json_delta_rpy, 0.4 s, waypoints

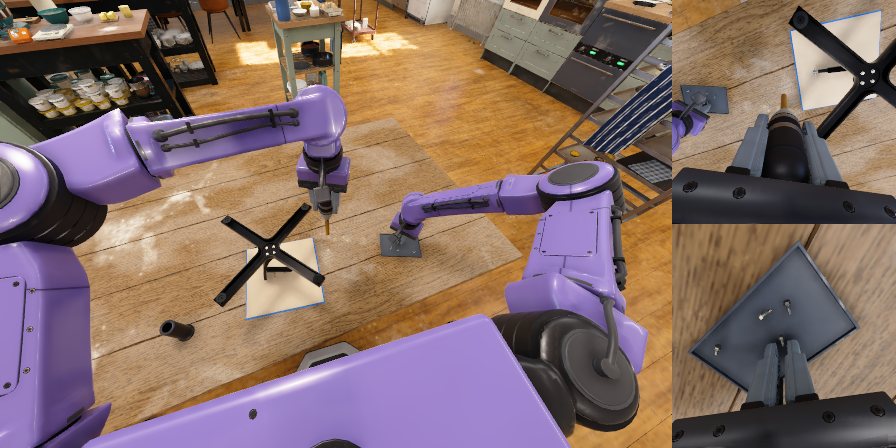R 465 -367 19, 5 -5 -100, 75 66 1, 10. L 435 -83 352, 0 0 -100, 42 91 0, 34. Base. Camera 119 -19 750, 54 -15 -83, -27 -96 0

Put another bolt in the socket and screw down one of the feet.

{"right": {"position": {"x": 0.2, "y": -0.2, "z": -7.6}, "rotation": {"roll": 0.0, "pitch": -0.1, "yaw": 0.0}}, "left": {"position": {"x": -0.3, "y": 0.1, "z": 1.0}, "rotation": {"roll": 0.0, "pitch": -0.1, "yaw": 0.0}, "grip": 0.00}}
